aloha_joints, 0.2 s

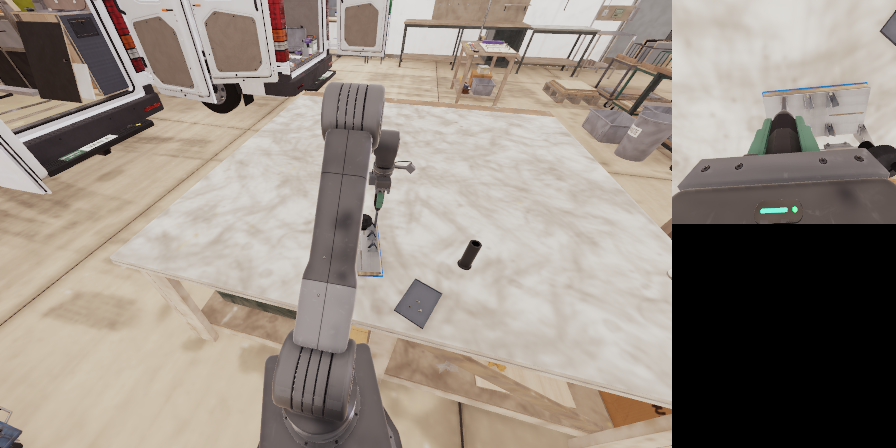R joints 19 52 61 1 67 -99, 625 -263 162, 0 1 -100, -98 18 0, 32. Torso joints 449. Base. Camera -85 -12 736, 72 -10 -68, -13 -99 0
[0.334, 0.905, 1.067, 0.012, 1.173, -1.728, 0.29, 0.449, 0.000, 0.000, 0.000]

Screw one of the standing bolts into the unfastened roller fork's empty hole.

[0.334, 0.901, 1.065, 0.010, 1.178, -1.727, 0.00, 0.449, 0.000, 0.000, 0.000]
